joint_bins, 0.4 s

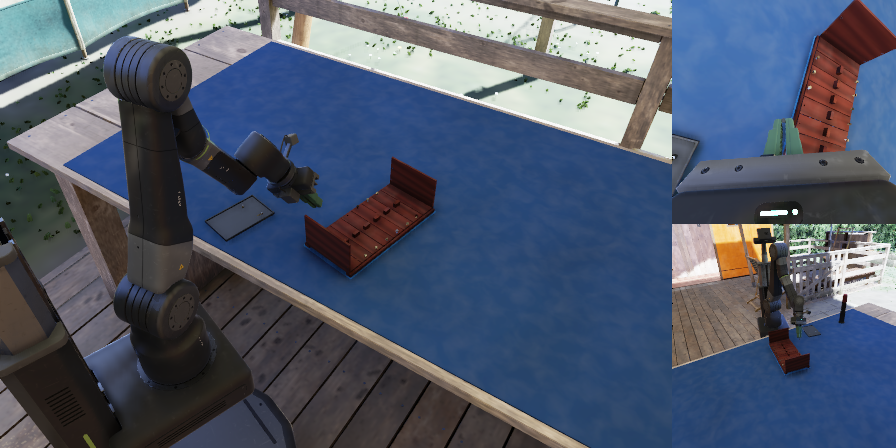R joints -25 23 121 -69 21 53, 504 103 67, 55 -12 -83, 46 -79 41, 4. Torso joints 303. Base. Camera -75 -755 958, 44 59 -68, 79 -61 -2

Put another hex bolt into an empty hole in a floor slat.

137 133 106 193 132 131 0 128 128 128 128
